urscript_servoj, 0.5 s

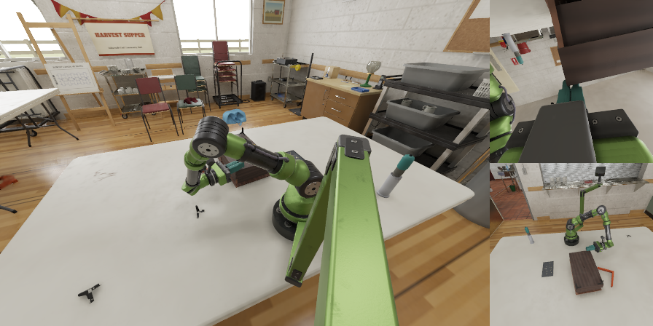R joints -35 54 -25 108 -78 120 -70, 268 -90 126, -53 -84 6, 84 -54 -1, 6. Camera 16 421 561, 33 -73 -60, -91 -41 0
servoj([-0.6055, 0.9494, -0.4428, 1.8864, -1.3610, 2.0868, -1.2170])
rq_move(239)

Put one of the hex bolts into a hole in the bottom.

servoj([-0.6043, 0.9424, -0.4308, 1.8970, -1.3532, 2.0608, -1.1804])
rq_move(255)
